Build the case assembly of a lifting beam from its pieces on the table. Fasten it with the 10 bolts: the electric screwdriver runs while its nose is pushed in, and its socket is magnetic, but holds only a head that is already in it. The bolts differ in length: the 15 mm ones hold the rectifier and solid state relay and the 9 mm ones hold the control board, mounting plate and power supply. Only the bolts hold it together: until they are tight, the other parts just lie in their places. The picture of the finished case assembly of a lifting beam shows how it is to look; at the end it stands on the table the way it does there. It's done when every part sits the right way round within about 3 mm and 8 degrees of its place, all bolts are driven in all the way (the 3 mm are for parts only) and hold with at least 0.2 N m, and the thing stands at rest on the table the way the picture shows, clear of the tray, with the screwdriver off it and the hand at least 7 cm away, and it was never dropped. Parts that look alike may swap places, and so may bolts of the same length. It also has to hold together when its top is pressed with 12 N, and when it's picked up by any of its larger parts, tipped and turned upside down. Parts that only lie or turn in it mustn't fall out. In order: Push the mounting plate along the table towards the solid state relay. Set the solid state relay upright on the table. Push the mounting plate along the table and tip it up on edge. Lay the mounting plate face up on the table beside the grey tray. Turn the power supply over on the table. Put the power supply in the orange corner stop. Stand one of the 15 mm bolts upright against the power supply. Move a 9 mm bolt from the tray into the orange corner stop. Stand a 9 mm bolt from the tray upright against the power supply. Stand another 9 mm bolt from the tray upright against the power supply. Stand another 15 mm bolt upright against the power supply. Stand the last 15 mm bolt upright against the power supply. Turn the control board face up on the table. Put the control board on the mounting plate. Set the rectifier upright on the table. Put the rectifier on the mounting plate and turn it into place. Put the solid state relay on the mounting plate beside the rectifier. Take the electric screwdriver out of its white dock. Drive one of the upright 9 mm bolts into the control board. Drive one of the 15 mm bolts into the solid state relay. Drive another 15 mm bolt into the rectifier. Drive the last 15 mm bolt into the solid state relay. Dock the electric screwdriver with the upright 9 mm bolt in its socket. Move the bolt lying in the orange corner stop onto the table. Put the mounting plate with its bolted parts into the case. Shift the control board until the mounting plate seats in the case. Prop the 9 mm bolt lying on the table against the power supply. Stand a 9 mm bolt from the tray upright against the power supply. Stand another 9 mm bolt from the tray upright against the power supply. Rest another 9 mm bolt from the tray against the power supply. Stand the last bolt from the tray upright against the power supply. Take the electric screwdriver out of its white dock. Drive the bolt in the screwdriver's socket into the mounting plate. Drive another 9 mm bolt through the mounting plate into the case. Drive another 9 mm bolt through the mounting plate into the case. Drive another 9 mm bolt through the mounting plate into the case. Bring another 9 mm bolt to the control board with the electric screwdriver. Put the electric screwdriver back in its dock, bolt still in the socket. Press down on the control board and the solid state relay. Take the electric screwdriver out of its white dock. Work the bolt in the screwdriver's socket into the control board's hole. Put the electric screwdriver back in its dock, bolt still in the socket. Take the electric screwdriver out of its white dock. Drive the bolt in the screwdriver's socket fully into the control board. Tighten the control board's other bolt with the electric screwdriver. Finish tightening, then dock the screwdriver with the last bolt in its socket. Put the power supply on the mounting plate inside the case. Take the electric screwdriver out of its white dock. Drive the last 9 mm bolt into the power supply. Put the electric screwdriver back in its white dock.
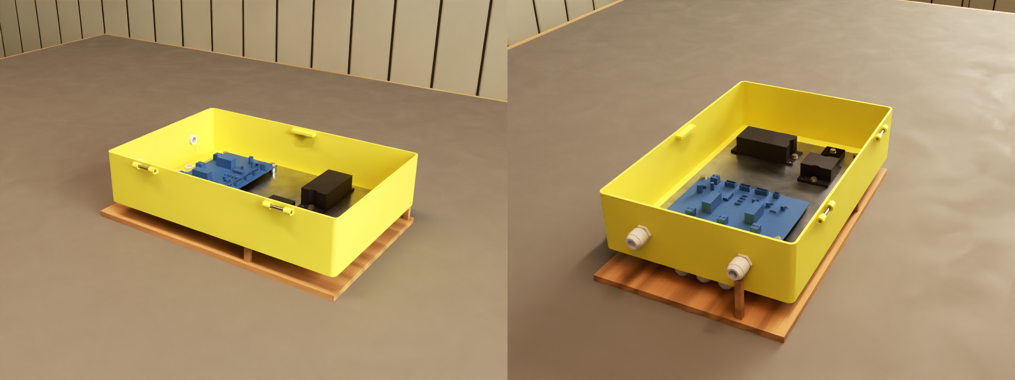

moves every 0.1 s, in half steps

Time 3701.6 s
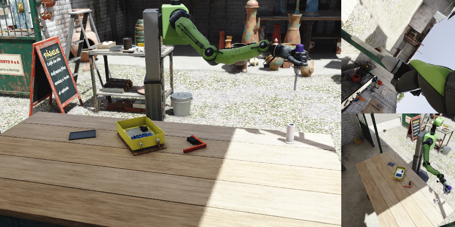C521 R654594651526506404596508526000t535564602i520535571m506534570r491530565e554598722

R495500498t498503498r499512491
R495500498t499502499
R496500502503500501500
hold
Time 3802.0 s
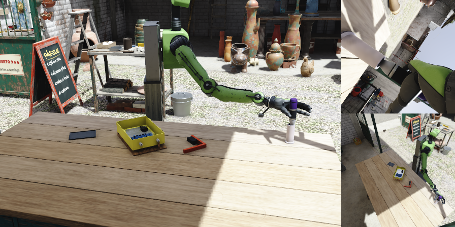C521 R655662654536508407593507537096t515487623i521602625m504606625r488607622e553645727

R504502485500504500500
R502500490
R501502493500502500500
R502502495
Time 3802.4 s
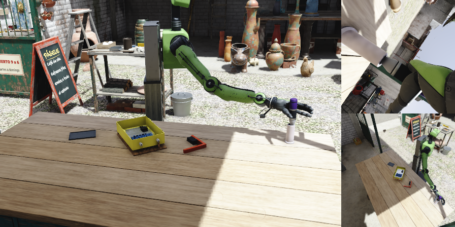C521 R656662652534508406594507535096t515487623i521602625m504606625r488607622e556643728

hold
R502498499
hold
hold
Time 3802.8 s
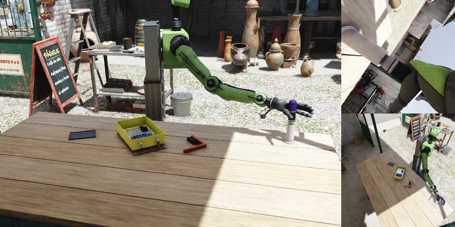C521 R656662651534508406594507534096t515487623i521602625m504606625r488607622e557643728

hold
Rt500501500i500502499
Rt504511503i500480502m500490500r500497501
Rt509530503i500448487m501458491r500475501
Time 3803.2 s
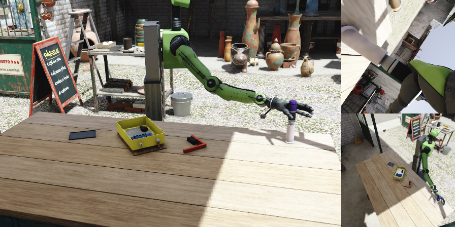C521 R656662651534508406594507534096t516490624i521597627m504604625r488606622e557643728

Rt516561491i499439458m501437462r501439480
Rt515562480i500465438m501449448r502435448
Rt508544479m501478452r503462441
Rt502519486i500504479m500496478r501491462
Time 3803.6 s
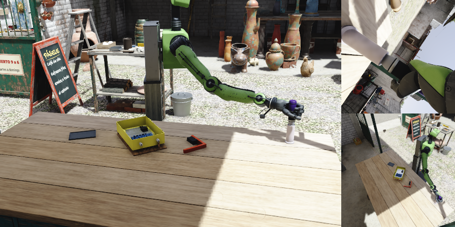C521 R655662651534508406594507534000t533555611i520538577m505540577r490536576e557643728

Rt501510491i500503488m500500491
Rt501509490i500503488m500500490r500501487
Rt501509492i501504486m500501489r500502486
R505500497502502499500i501505485m500501488r500503485
